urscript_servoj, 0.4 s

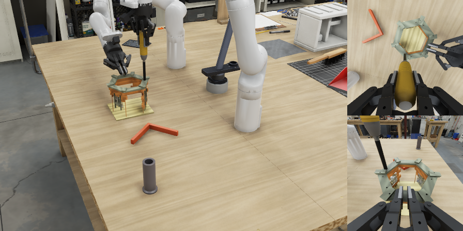R joints -41 65 -58 119 -38 25 131, 427 -74 148, -3 91 -41, 100 3 0, 8. L joints 48 18 2 86 1 76 -64, 362 20 304, 2 2 -100, 29 -96 -1, 30. Camera 864 1395 827, -36 -78 -51, -91 42 0
servoj([-0.7160, 1.1411, -1.0098, 2.0800, -0.6630, 0.4403, 2.2918]) # right
rq_move(232) # right
servoj([0.8390, 0.3066, 0.0333, 1.5042, 0.0166, 1.3297, -1.1090]) # left
rq_move(166) # left

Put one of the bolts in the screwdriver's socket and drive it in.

servoj([-0.7131, 1.1394, -1.0043, 2.0807, -0.6606, 0.4371, 2.2911]) # right
rq_move(228) # right
servoj([0.8366, 0.3109, 0.0330, 1.5168, 0.0138, 1.3143, -1.1058]) # left
rq_move(255) # left
